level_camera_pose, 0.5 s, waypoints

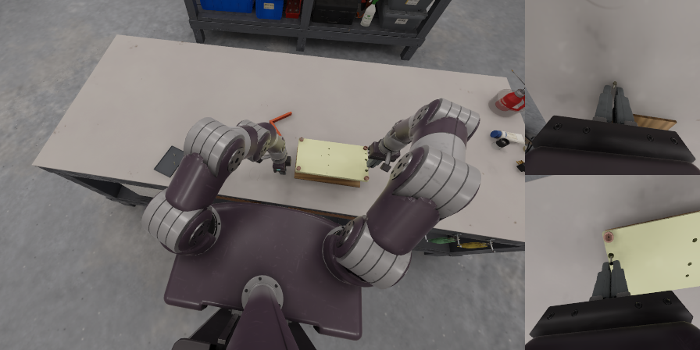R 449 798 396, -1 100 -1, -99 -1 16, 6. L 96 925 422, 21 98 -5, 16 1 99, 9. Base. Camera 940, 0 92 40, 100 0 0
R612700349499600499401499516006 L524731355521598495516501599009 B500500500

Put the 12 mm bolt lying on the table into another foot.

R612700349499600500401499516000 L524731355521598495516501599000
